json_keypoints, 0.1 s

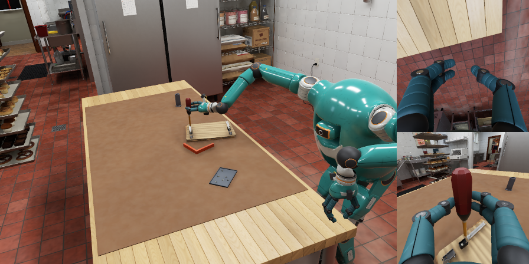R 606 -673 955, 59 -79 -14, -80 -60 0, 24, tips 0 -21 145, 12 21 146, -12 21 146. L 410 398 893, 0 0 -100, -96 27 0, 29, tips 0 24 145, 12 -22 146, -12 -23 146. Base. Camera 1092 1040 1669, -26 -85 -45, -94 33 -7
{"right": {"points": [534.7, -577.2, 971.3, 623.4, -659.4, 955.0, 587.8, -685.8, 954.8], "thumb": [0.0, -20.7, 144.8], "index": [11.5, 20.6, 146.0], "middle": [-11.5, 20.8, 146.3]}, "left": {"points": [410.0, 398.5, 1013.3, 386.7, 405.1, 893.2, 434.1, 391.7, 893.4], "thumb": [0.0, 23.9, 145.5], "index": [11.5, -22.3, 146.4], "middle": [-11.5, -22.7, 146.4]}, "base": [0.0, 0.0, 0.000]}

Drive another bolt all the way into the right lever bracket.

{"right": {"points": [532.0, -580.8, 962.4, 615.4, -666.9, 947.0, 592.3, -684.4, 947.0], "thumb": [0.0, 0.4, 135.8], "index": [11.5, 3.6, 140.0], "middle": [-11.5, 2.2, 139.4]}, "left": {"points": [410.1, 398.7, 1013.2, 386.6, 405.1, 893.2, 434.1, 391.7, 893.3], "thumb": [0.0, 23.8, 145.5], "index": [11.5, -23.2, 146.3], "middle": [-11.5, -22.8, 146.4]}}
